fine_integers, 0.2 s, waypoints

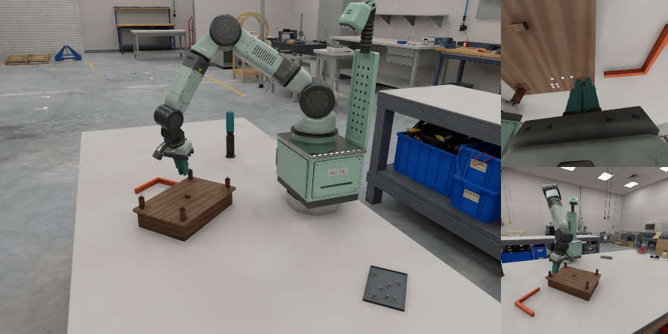R 434 -183 117, -21 -24 -95, 73 -68 1, 6. Camera 673 1123 659, -33 -87 -37, -94 35 1
43351,-18284,11699,27290,11838,-4446,610

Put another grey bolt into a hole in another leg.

43146,-18928,10399,27290,11837,-4446,11
